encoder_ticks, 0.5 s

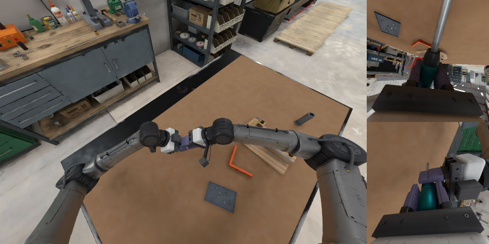R joints 70 40 -87 120 83 -45 74, 418 -17 228, 0 71 -71, -1 71 71, 34. L joints 40 30 -54 117 71 -70 -24, 419 4 201, 0 -71 -71, 100 0 0, 29. Torso joints 374. Base. Head 0 60. Camera 227 0 746, 50 0 -87, 0 -100 0
2845,2506,1054,3408,2987,1538,2892,34,2500,2389,1432,3379,2852,1256,1777,29,374,0,0,2048,2049,2730

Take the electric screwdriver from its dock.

2845,2506,1054,3408,2988,1539,2892,0,2500,2389,1432,3378,2853,1257,1774,50,374,0,0,2048,2049,2730
